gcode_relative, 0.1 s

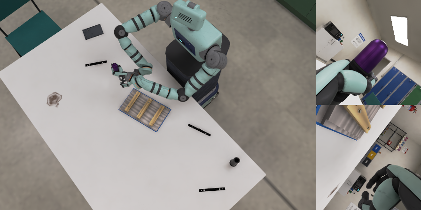R 551 -155 125, 61 -75 -24, 78 63 0, 3, tips 15 28 90, 15 51 92, 6 37 62. L 538 -190 321, -24 -96 18, -97 22 -11, 0, tips 30 -54 86, 16 -28 62, 4 -27 61. Base. Camera 830 697 1909, -19 -29 -94, -76 64 -5

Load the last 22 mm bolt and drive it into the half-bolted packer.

T1 G91 G1 X-6.3 Y5.0 Z0.5 A0.6 B0.2 C0.0 S2.6
T2 G91 G1 X2.9 Y6.0 Z3.1
T2 M100 (middle) 1.4 0.0 0.0
